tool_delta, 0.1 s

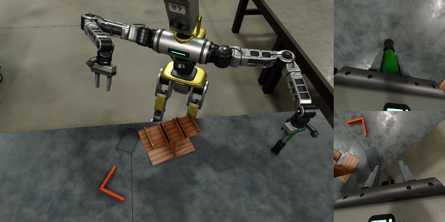R -294 817 794, -15 91 -40, -93 0 36, 50. L 640 974 610, 2 100 -6, -94 0 -35, 33. Base. Camera 1880, 2 78 62, 100 -3 0

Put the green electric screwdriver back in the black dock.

R499500501500500500500 L499501508500500500467 B500500500
